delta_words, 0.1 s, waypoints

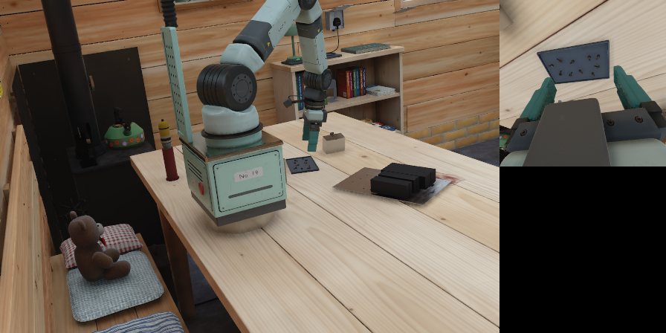R 143 533 1721, -19 98 7, 6 8 -99, 94. Camera 622, -4 33 94, 99 11 0

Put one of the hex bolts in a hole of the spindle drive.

R left 10 down 1 away 23 tipnear 4 tipright 10
